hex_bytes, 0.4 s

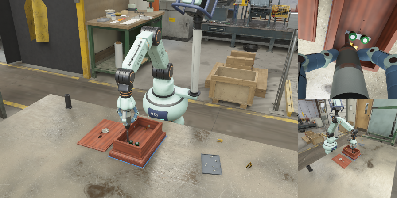R -100 724 1167, 2 100 1, 79 -1 -62, 29, tips 0 -23 145, 21 14 145, -17 9 143. Base. Camera 907, 1 45 89, 100 -2 0

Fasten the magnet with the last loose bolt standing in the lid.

808804828800800800E6D800800800800800800800800800800800800
